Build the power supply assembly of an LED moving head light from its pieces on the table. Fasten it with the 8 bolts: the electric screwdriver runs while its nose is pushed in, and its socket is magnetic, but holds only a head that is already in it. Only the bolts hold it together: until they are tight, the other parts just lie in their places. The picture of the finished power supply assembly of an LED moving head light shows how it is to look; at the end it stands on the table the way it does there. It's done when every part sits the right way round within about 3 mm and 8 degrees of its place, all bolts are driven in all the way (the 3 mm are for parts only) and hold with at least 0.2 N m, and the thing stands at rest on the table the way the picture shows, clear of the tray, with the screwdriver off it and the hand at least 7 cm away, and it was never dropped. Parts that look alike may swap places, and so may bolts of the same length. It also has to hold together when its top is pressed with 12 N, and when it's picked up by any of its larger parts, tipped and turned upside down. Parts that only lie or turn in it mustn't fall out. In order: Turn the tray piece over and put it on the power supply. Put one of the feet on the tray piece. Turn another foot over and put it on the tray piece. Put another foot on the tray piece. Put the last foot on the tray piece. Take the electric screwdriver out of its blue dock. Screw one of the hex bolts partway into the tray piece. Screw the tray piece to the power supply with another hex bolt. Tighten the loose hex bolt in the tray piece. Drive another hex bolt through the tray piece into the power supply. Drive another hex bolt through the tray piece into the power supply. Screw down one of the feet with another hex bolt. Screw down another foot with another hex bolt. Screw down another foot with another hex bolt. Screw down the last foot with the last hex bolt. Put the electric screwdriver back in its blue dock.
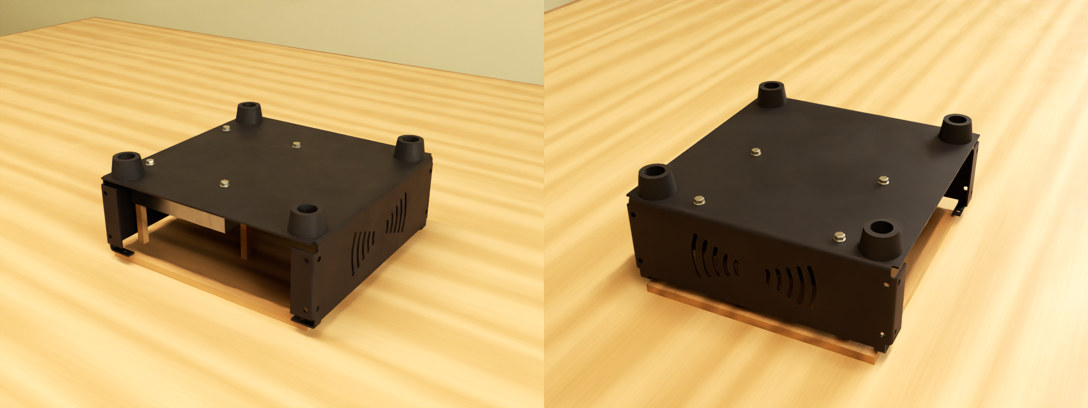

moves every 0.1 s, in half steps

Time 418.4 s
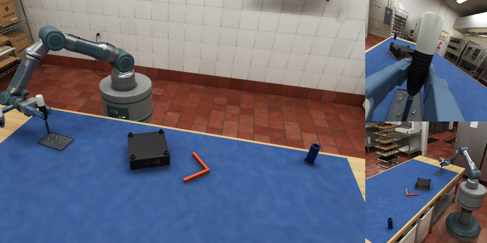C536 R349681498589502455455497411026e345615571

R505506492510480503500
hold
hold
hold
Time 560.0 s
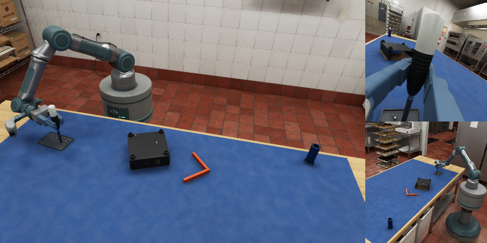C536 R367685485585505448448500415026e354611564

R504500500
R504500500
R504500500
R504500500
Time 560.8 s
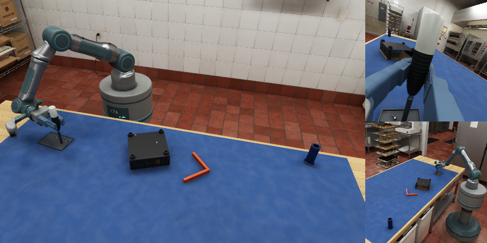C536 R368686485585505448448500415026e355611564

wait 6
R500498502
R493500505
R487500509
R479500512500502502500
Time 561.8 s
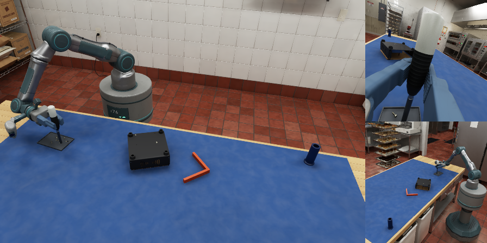C536 R366686485585504448448500415026e354612564

R471500513
R468498515
R468498515
R471498513500502500500
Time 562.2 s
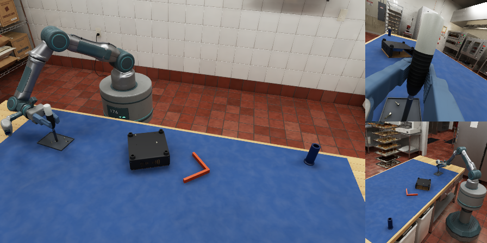C536 R360686488585505448447500415026e350613567

R469498513
R468498515
R468498515
R468498515
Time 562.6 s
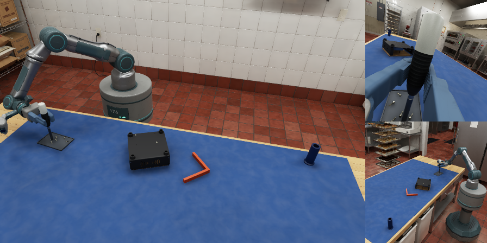C536 R352686491584505447447500415026e347614569

R471498513500502500500
R473498513
R477498512
R487498507500500502500
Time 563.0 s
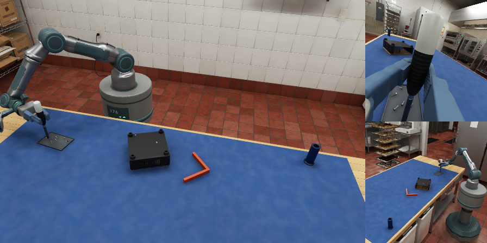C536 R347686493584505446446501416026e344616571

hold
hold
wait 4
R502494502
R502484502
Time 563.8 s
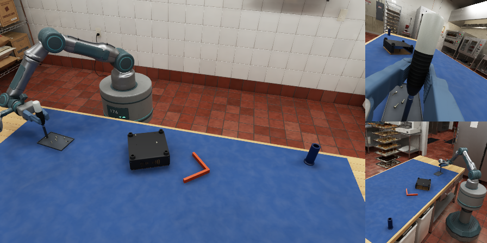C536 R346686494584505446446500416026e344616571

R506476501502500504500
R521484492513494513500
R536500482522488522500
R549514473527486533500
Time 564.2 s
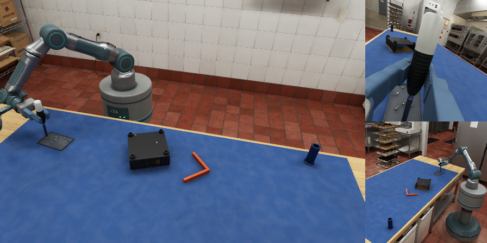C536 R348684492585514449448502415026e348611571

R555522473530486541500
R559528478527486547500
R558534484523486551500
R557540492519488552500
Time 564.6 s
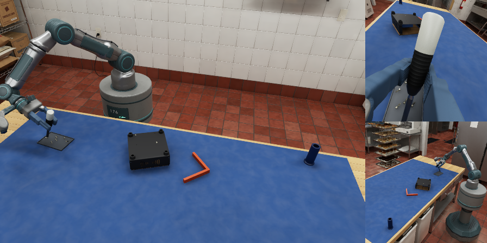C536 R361691486578552466457505410026e360602567

R552540499515490554500
R544536504509490549500
R534530505506490543500
R520528506503494528500
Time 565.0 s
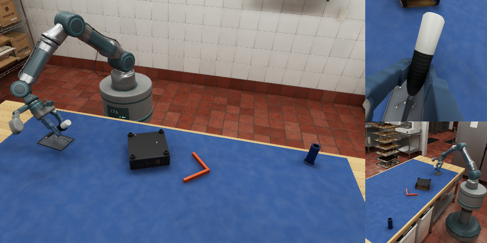C536 R369699486559576475463499407026e374593566

R512522505500498516500
R504512504
R502500502500500502500
hold
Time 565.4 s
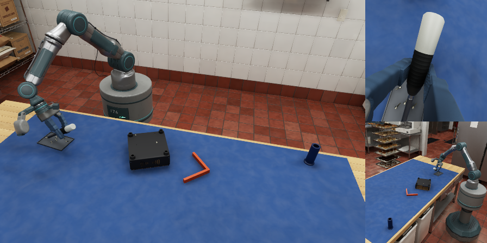C536 R371703486551583477465495407026e376592566

hold
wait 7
R500498504
R497500506
R495500506
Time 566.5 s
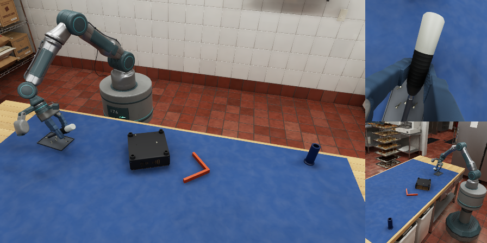C536 R370704487551583477465495407026e376592566

R496498504
R496498504
R500500504
hold
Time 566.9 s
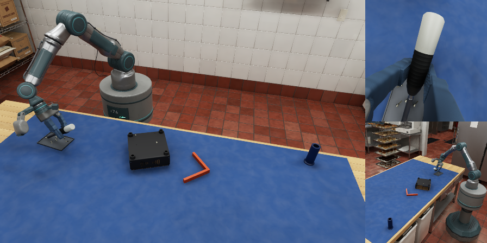C536 R369704487551583477465495407026e375592566

R502500502
hold
R502500502
R502500502
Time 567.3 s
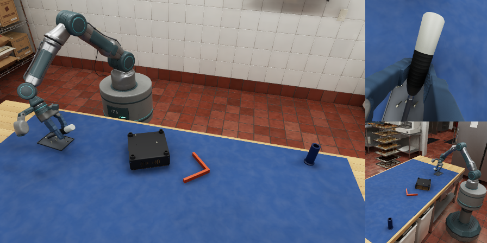C536 R369705487551583477465495407026e375593566

R502500500
R502500500
R502500500
R502496502
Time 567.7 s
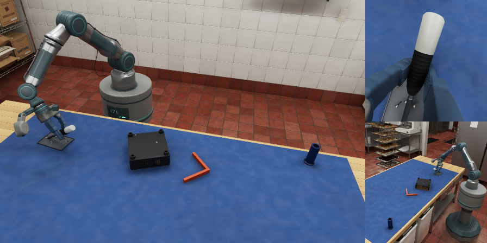C536 R369706487551583477465495407026e375593566

hold
hold
hold
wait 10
R498496504
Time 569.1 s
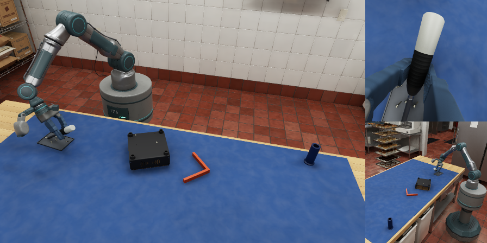C536 R369706487551583477465495407026e375593566

R493496505500500498500
R493496507
R495498506
R496498504
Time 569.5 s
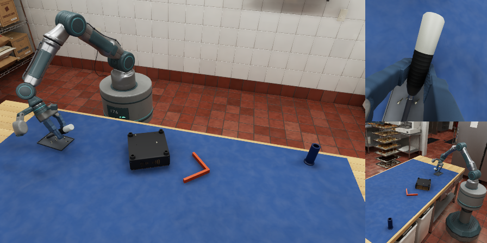C536 R368705488551583477465496407026e374593566

R496498504
R496496504
R498496504
hold
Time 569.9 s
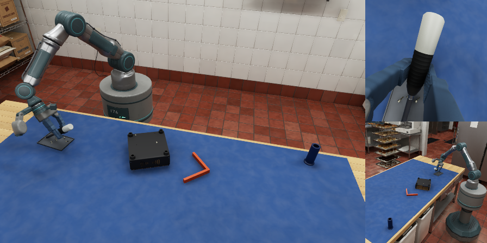C536 R367705488552582477465496407026e374593566

R498498502
hold
hold
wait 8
R502504502501500506500
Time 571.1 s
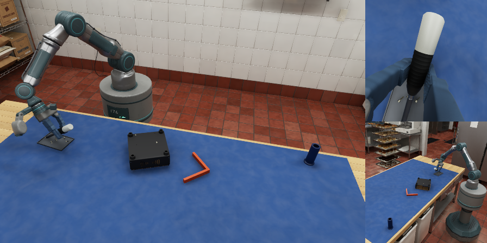C536 R367706488551583477464496407026e374594566

R504512500503500514500
R506518501506500519500
R506520501506500521500
R506520501506498521500
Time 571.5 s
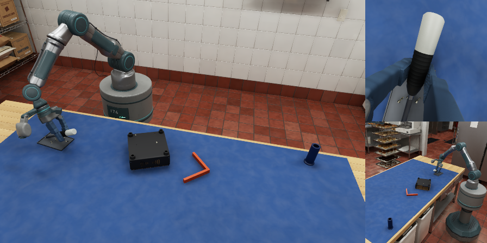C536 R368710488539590481465495406026e378592565

R504518502506498521500
R502518502506500521500
R502516502506500519500
R502510502
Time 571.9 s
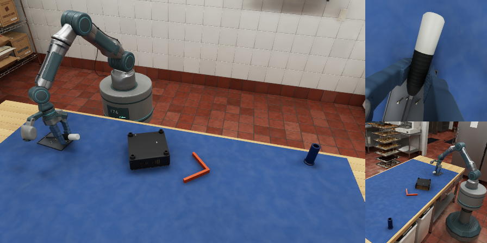C536 R369714488527595485466495406026e382592563

R500500502502500504500
R504494500
R513492495
R521492494
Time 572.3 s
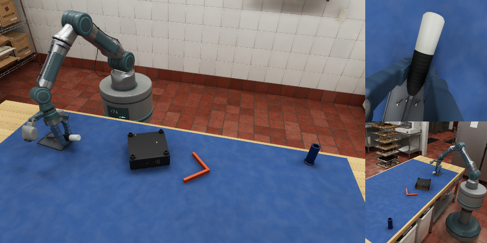C536 R370714487526595485466495406026e383592563

R525492492
R517494496
hold
R502496502
hold
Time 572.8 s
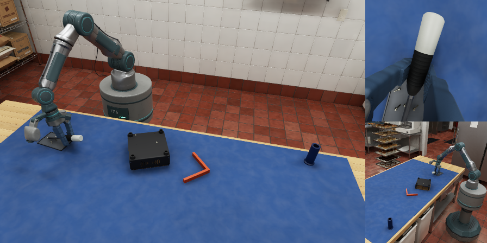C536 R373714486526595485466495406026e385591563

hold
hold
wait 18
R502482500
R504460498
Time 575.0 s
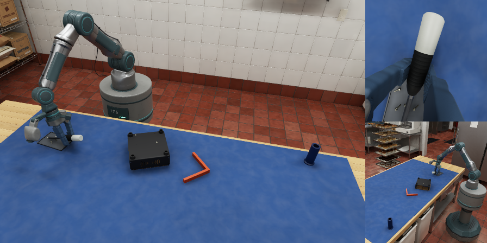C536 R373713486526595485466495406026e385591563

R506432499
R504410502
R512398503500498496500
R530398501501498490500
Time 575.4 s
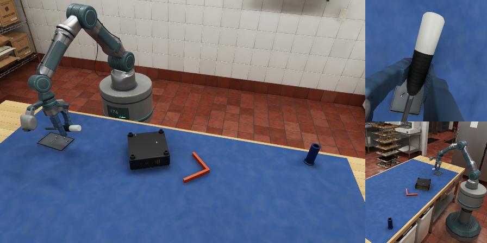C536 R374696486527595485466495406026e389584570

R557412496502496482500
R583434490503492474500
R596452487501490468500
R600460486501490466500
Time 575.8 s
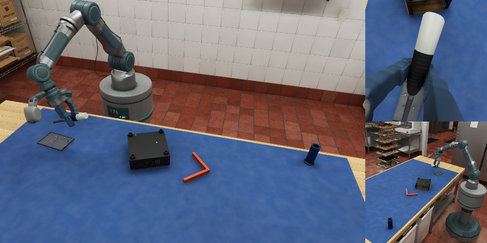C536 R387683484539591487469500405026e392582571

R598462488499492466500
R595466491498492464500
R591468493498492464500
R587468491497492466500
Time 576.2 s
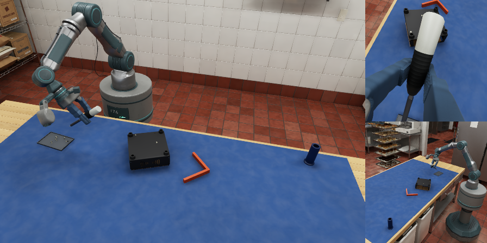C536 R410675481564577490477507403026e394584569

R585468490495494465500
R585468492495494465500
R583468492495494465500
R579470490495494465500
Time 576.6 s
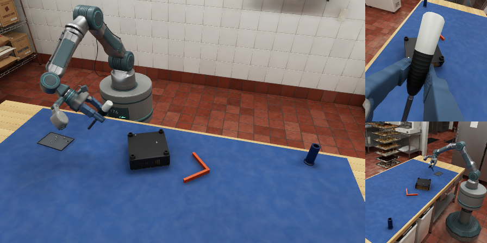C536 R428669479580559492484509402026e397586565

R575470489493496465500
R573472491493498465500
R573476491491498465500
R571478489491498465500
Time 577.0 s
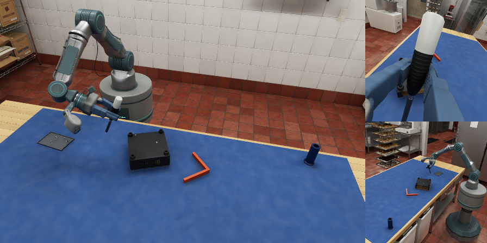C536 R442664477591540492488507401026e400589560

R571482489491500467500
R569482491491502467500
R567490493491504467500
R563500492491504469500
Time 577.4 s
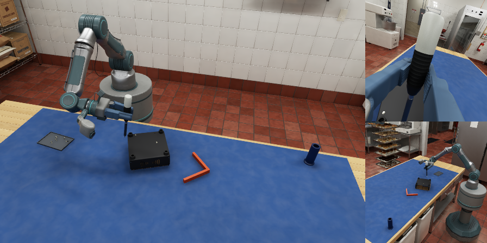C536 R459660474599514490490502401026e404594555

R551512495492502477500
R530524499495502485500
R512524501
R502512502
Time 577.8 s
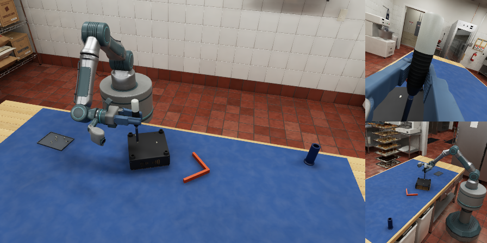C536 R467664473599501489489500401026e408599550

hold
hold
hold
hold
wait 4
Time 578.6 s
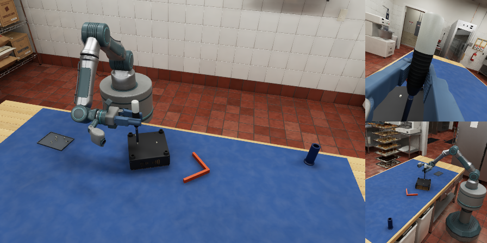C536 R467665473599502489489500401026e408599549

hold
hold
hold
hold
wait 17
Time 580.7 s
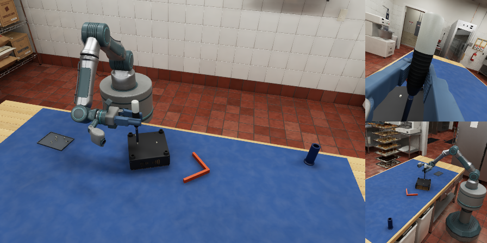C536 R467665473599502489489500401026e408599549

hold
hold
hold
hold
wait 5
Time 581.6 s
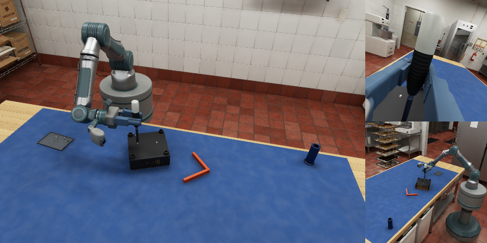C536 R467665473599502489489500401026e408599549

hold
hold
hold
hold
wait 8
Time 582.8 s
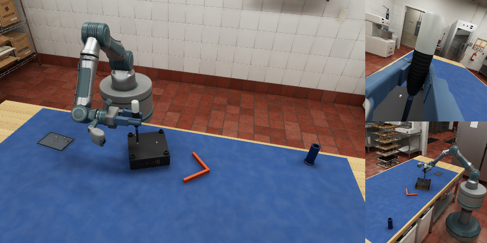C536 R467665473599502489489500401026e408599549

hold
hold
hold
hold
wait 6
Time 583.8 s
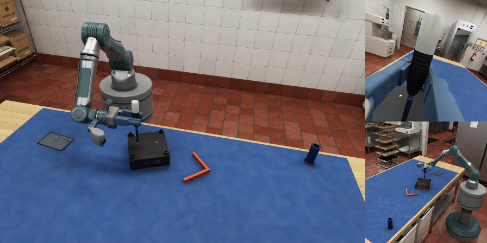C536 R467665473599502489489500401026e408599549

hold
hold
hold
hold
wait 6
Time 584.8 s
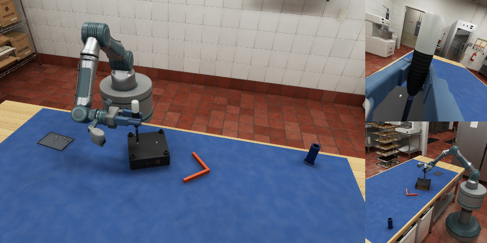C536 R467665473599502489489500401026e408599549

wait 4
R498498504
R496500504
R493502505
R493502505
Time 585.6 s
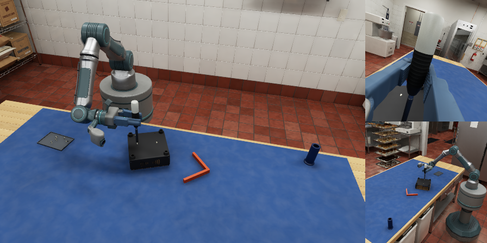C536 R467666473599502489489500401026e407600549

R496502504
hold
R500500502
hold
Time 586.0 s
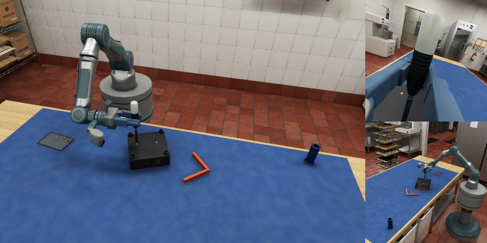C536 R466667473599501489489500401026e407600549

R500500502
R500500502
R500500504
R500496502
